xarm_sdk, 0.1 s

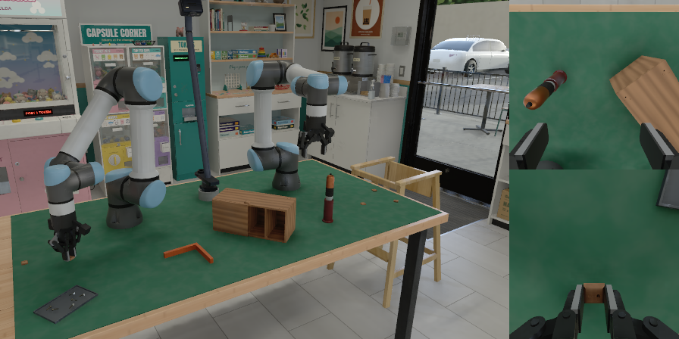R 346 -667 67, 1 -1 -100, 64 -77 1, 20. L 517 220 326, 0 -1 -100, 0 -100 1, 85. Camera 1676 -737 758, -81 48 -32, 51 86 0
right.set_servo_cartesian([346.0, -666.7, 67.4, 179.5, 0.0, 39.9])
right.set_gripper_position(201)
left.set_servo_cartesian([517.3, 219.9, 325.8, 179.7, -0.1, 0.0])
left.set_gripper_position(850)

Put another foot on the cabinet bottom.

right.set_servo_cartesian([344.5, -618.9, 87.1, 179.9, -0.1, 47.4])
right.set_gripper_position(143)
left.set_servo_cartesian([517.2, 220.0, 325.8, 179.6, -0.1, 0.0])
